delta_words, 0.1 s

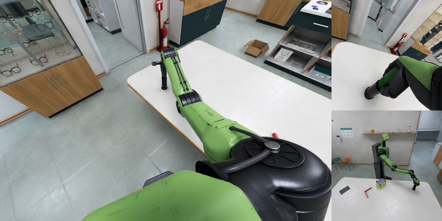R -11 538 666, 2 100 2, -17 -1 99, 28, tips 15 24 124, 24 68 125, 7 68 125, -10 40 59. Base. Head -22 56. Camera 1435, 0 83 56, 100 0 0

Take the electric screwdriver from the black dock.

R up 2 near 1 tipaway 0 close 15t503532489i498484495m499483494r500501498 B500500500 E500499
